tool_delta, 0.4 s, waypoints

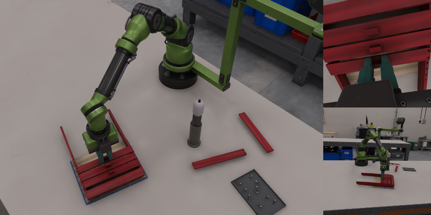R -186 854 585, 0 100 -1, -89 0 -46, 17. Camera 910, 0 73 68, 100 0 0

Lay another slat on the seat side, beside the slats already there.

R500500501500500500513
